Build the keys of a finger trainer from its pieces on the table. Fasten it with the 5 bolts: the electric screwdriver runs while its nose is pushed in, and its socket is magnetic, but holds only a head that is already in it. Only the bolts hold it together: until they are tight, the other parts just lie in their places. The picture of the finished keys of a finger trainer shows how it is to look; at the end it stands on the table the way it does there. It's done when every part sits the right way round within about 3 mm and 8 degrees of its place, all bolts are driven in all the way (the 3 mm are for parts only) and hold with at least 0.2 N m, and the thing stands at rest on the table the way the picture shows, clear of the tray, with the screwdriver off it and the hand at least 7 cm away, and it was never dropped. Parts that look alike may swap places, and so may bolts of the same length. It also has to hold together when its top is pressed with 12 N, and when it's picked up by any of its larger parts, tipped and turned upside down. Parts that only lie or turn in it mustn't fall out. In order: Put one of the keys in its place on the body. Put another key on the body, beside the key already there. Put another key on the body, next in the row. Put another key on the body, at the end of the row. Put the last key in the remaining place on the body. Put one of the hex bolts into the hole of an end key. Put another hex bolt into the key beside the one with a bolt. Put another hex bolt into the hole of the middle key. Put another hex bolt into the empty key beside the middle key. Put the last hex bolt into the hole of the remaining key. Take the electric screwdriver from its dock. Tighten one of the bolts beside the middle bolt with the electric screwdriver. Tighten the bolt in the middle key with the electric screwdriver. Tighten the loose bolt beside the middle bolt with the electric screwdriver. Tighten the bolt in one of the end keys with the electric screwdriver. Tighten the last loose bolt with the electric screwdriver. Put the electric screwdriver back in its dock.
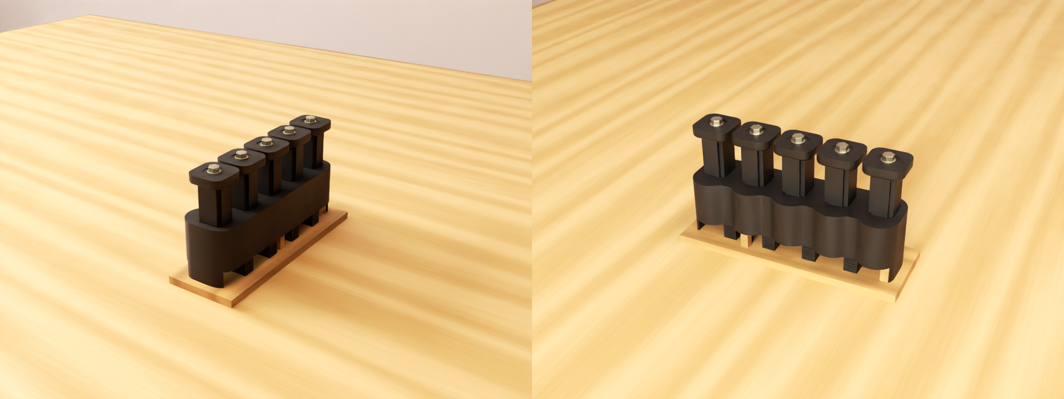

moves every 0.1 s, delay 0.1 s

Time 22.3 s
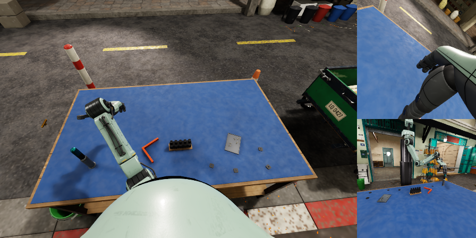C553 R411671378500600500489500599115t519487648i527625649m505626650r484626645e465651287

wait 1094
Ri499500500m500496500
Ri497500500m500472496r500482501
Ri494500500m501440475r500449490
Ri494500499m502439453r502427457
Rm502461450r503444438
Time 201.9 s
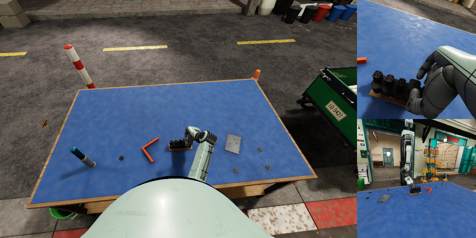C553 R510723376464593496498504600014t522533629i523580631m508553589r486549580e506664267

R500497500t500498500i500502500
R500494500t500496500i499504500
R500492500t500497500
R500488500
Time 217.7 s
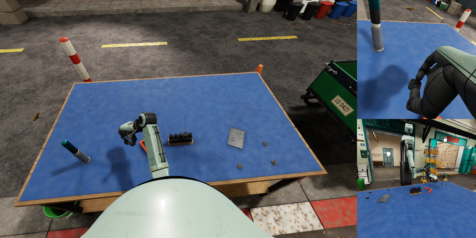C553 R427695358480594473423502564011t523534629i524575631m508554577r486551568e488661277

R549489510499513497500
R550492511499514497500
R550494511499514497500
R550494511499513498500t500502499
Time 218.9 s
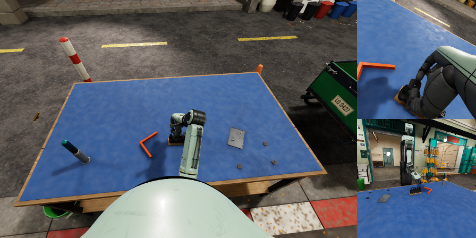C553 R496690373475596486478509597011t523534629i524575630m508554577r486551568e504662273

R531517506500509498500
R519516504500506498500
R509514501
R504509500
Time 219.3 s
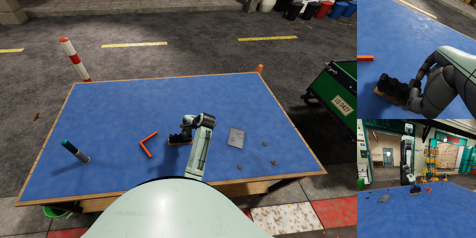C553 R507696376475596488490509599011t523534629i524575630m508554577r486551568e506662273

hold
hold
hold
hold
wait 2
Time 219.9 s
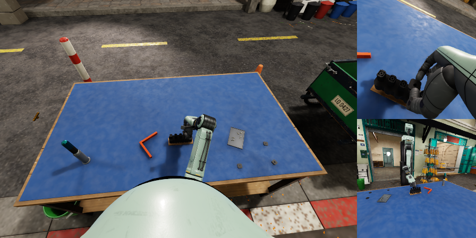C553 R508699376476596489490509599011t523534629i524575630m508554577r486551568e506662272

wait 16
R496500500
R491501501500501501500
R488503501500501502500
R487504500500500503500
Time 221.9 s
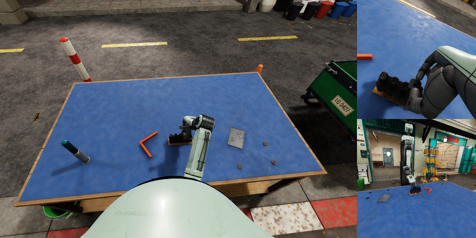C553 R506699376475596489491509599011t523534629i524575630m508554577r486551568e505663272

R489504500
R493505500500500502500
R496505500
R499504499
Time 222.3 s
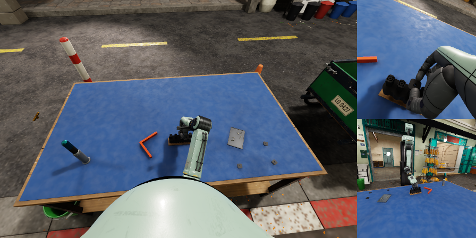C553 R502701376472595488490509599011t523534629i524575630m508554577r486551568e505663271

R500503499
R501502499
R501501499
Rt499502499
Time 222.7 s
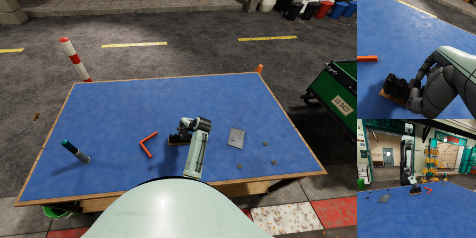C553 R502702375472595488490509599011t523534629i524575630m508554577r486551568e504663271

R500501500
Rt499502498
R500500500
hold
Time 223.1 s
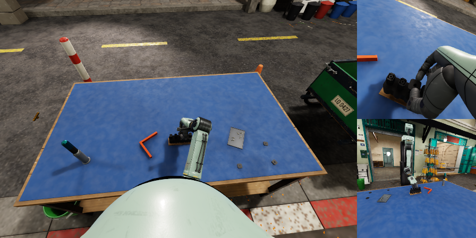C553 R502703375472595488490509599011t522534629i524575630m508554577r486551568e504663270

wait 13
Rt500502499
hold
hold
R500500500499500500500
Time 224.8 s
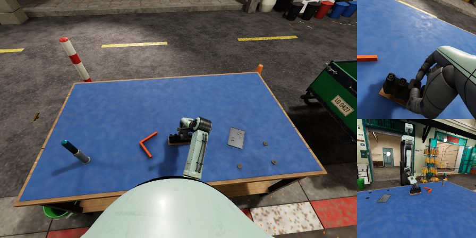C553 R502702375472595489490509599011t522534629i524575630m508554577r486551568e504663270

R500500500498501501500
R500501500497502502500
R500501499498502501500
R501501499499501500500
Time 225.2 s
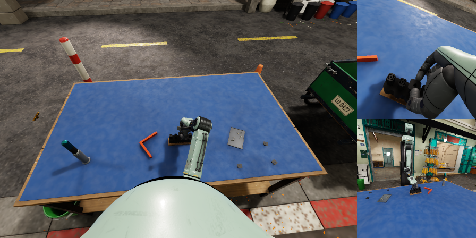C553 R502703375470594486492512599011t522534629i524575630m508554577r486551568e505663271

R501500499
R501500499
R501500499501500502500
R502501499503500504500
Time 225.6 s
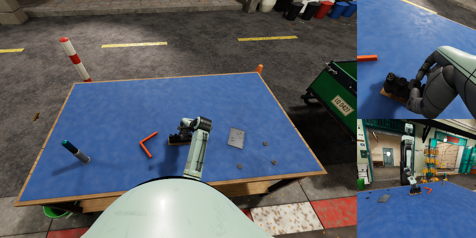C553 R502703375470594486492513599011t522534629i524575630m508554577r486551568e505663271

R502501499504500504500
R501501499504500504500
R500500499504500505500
R501500499504500505500
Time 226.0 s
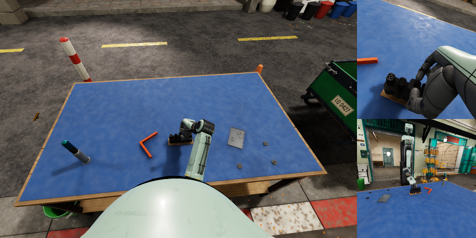C553 R502703375464593491492507599011t522534629i524575630m508554577r486551568e505663269

hold
R500500499501500501500
hold
Rt500502498
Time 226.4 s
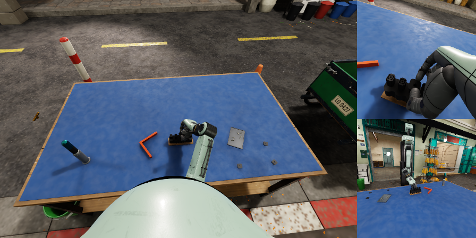C553 R502703375460591494491503600011t522534629i524575630m508554577r486551568e505664267

hold
hold
R500500500
hold
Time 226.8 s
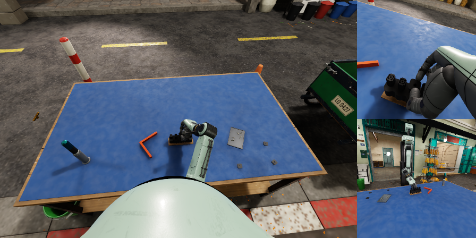C553 R502703375460591494491503600011t522534629i524575630m508554577r486551568e505664267

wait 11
Rt500502499i500496499
Rt500501499i500498499
Rt500499500i500501500
hold
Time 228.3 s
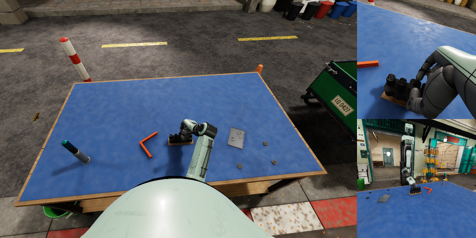C553 R502703375460591494491503600011t522534629i524575630m508554577r486551568e505664267

Rt500498500i500501500
Rt500498500i500503500m500499502r500499502
Rt500499500i499503500m500499506r500498506
Ri499503500m500498509r500498508
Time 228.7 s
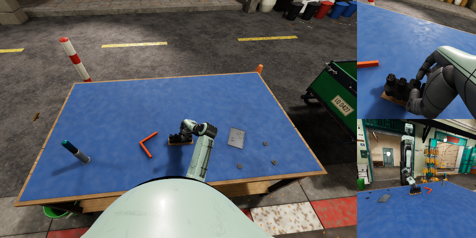C553 R502703375460591494491503600014t522532629i524577630m508553578r486550570e505664267

Rt500501500m500499508r500499507
Rm500500506r500500505
Rm500501504r500500503
hold
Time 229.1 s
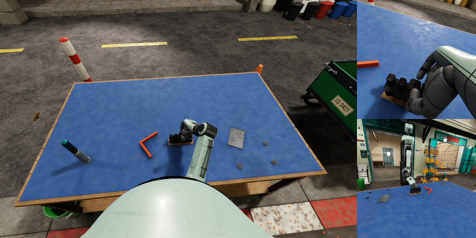C553 R502703375460591494491503600014t522533629i523579630m508552588r486549578e505664267

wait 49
Rt500498500i500502500
R500499500t500497500i500503500
R500497500t500498500i500502500
R500495500t500496500i499504500
R500493500
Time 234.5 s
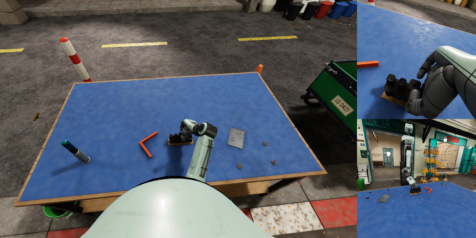C553 R502702375460591494491503600017t522531629i523582630m508553589r486549579e505664267

R500489500
R500485500
R500483500
R500481500
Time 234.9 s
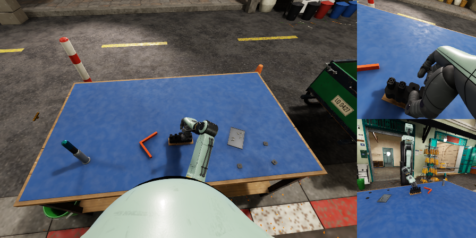C553 R502698375460591494492502600022t522528629i522585630m508553589r486549579e506664268

R500474500
R500468500
R500463500
R499461500
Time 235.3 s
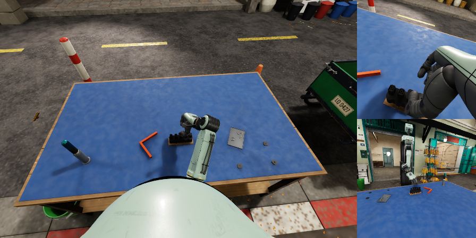C553 R502686375460592495492502600022t522528629i522585630m508553589r486549579e506663270

R499461501
R500463501
R500468500
R501474500
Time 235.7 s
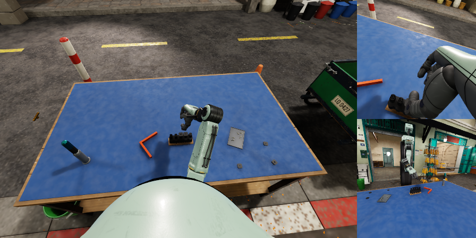C553 R502669375460592495492502600022t522528629i522585630m508553589r486549579e509661277

R501481500
R500488500
R500494500
hold
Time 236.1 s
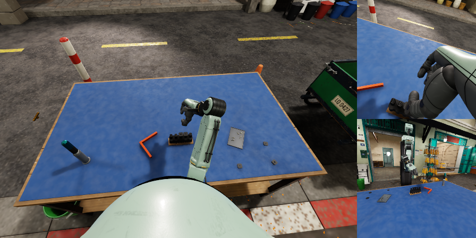C553 R502660375460592494492502600022t522528629i522585630m508553589r486549579e510659282

hold
hold
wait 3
R499500500 B500500502
R497500500 B500500506
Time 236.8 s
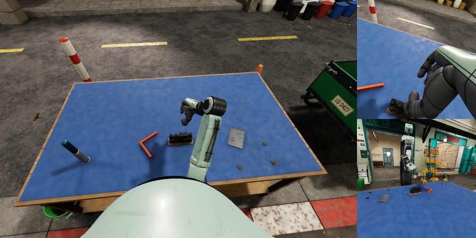C553 R502660374460591494491503600022t522528629i522585630m508553589r486549579e510659282

R493500500500499500500 B500500511
R490500500500498500500 B500500516
R488500501500498500500 B500500521
R488500500500498500500 B500500526
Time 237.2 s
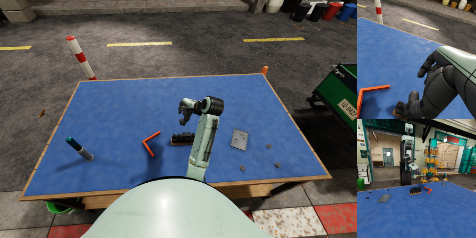C553 R498660375460591493489503599022t522528629i522585630m508553589r486549579e509659282

R489500500500498500500 B500500530
R490500500500498500500 B500500534
R490500500500498500500 B500500538
R491500500500498500500 B500500542
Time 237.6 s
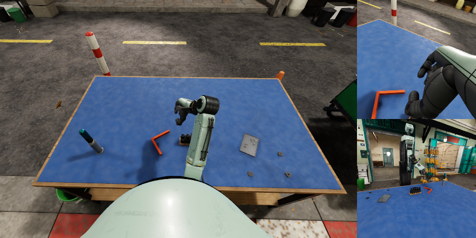C553 R494660374460591492486503599022t522528629i522585630m508553589r486549579e509659282

R491500500 B500500545
R491500499500498500500 B500500548
R491500499 B500500552
R492499500500499500500 B500500556
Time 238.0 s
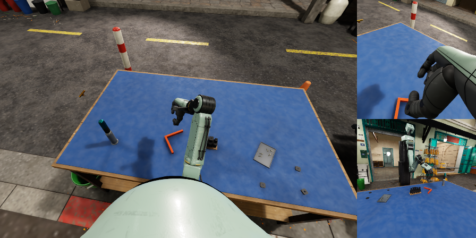C553 R490660374461591491483503599022t522528629i522585630m508553589r486549579e508659282

R492500500500499500500 B500500558
R492500499500498500500 B500500560
R493500499 B500500563
R495499500 B500500565
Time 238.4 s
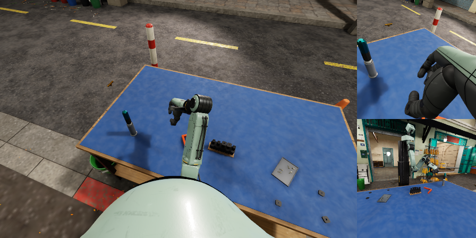C553 R487660374461591490481503598022t522528629i522585630m508553589r486549579e507659282

R495500500500499500500 B500500566
R496500499 B500500567
R497500499 B500500569
R497500499 B500500570
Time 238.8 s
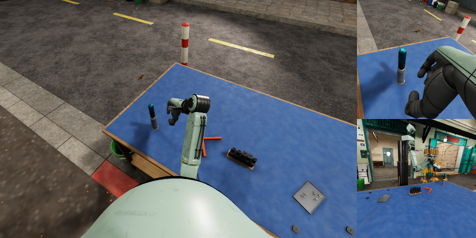C553 R485660374461591489480503598022t522528629i522585630m508553589r486549579e506659282

R497500500500499500500 B500500569
B500500569
B500500569
B500500569
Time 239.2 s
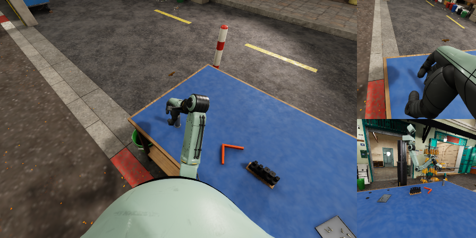C553 R484660374461592489479503598022t522528629i522585630m508553589r486549579e506659282

B500500567
R502500500 B500500566
R503500500500501501500 B500500565
R503499500 B500500563
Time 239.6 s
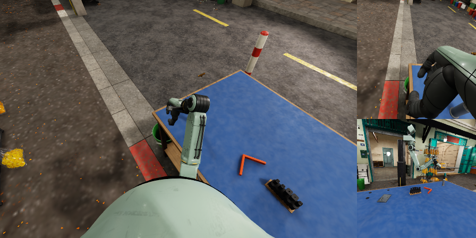C553 R485660374461591489480503598022t522528629i522585630m508553589r486549579e506659283

R504499500500501500500 B500500560
R505500500 B500500558
R506500500501501500500 B500500555
R506500500 B500500552
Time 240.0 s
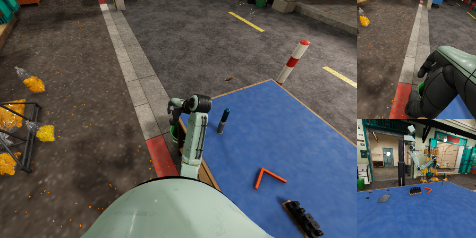C553 R486660374461591490481503598022t522528629i522585630m508553589r486549579e507659282

R507500500500501500500 B500500549
R508500501500502500500 B500500545
R508500501500502500500 B500500541
R508500500500502500500 B500500538
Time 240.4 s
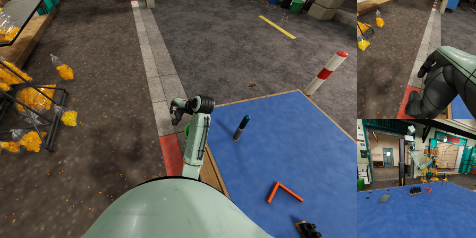C553 R490660374460591491483503599022t522528629i522585630m508553589r486549579e507659282

R509500500 B500500534
R510500500500502500500 B500500529
R510499500500502500500 B500500524
R510500500500502500500 B500500520
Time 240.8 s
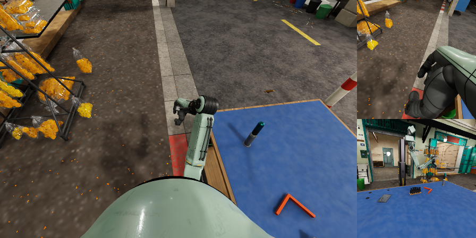C553 R494660374460591492486503599022t522528629i522585630m508553589r486549579e508659282

R511500500500502500500 B500500516
R511500500500502500500 B500500511
R510500500500502500500 B500500506
R511500500500502500500 B499500502
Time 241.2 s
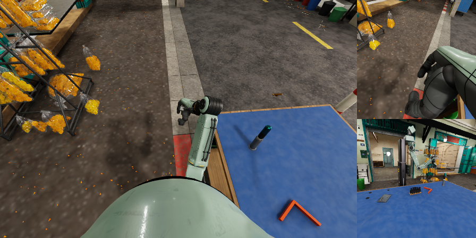C553 R498660375460591493489503599022t522528629i522585630m508553589r486549579e509659282

R510500500500502500500 B494500500
R507500499 B485500499
R504499498 B476500499
B468500500
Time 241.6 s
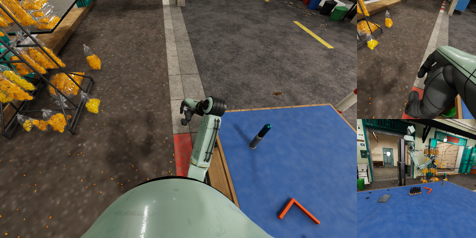C553 R502661374460591494491503600022t522528629i522585630m508553589r486549579e510659282

B461500500
B455500500
B450500500
B445500500
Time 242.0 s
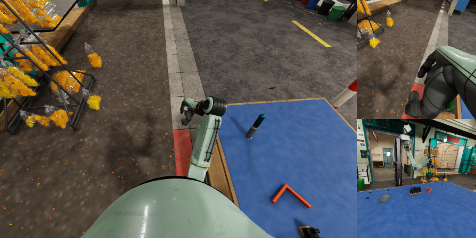C553 R502660374460591494491503600022t522528629i522585630m508553589r486549579e510659284

B442500500
B440500500
B439500500
R500500500 B440500500
